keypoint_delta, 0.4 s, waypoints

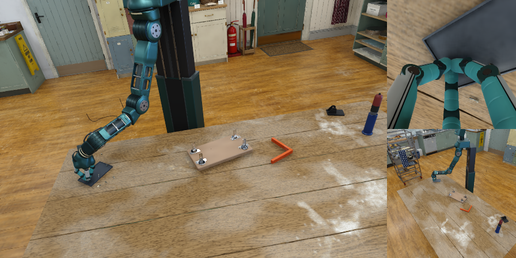R -608 847 906, -21 98 0, 98 21 0, 0, tips 0 -8 153, 5 3 152, -5 3 153. Base. Camera 870, -6 56 82, 99 11 0

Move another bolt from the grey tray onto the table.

R524473496494498498507501499t500516492i484491489m517490488 B500500500
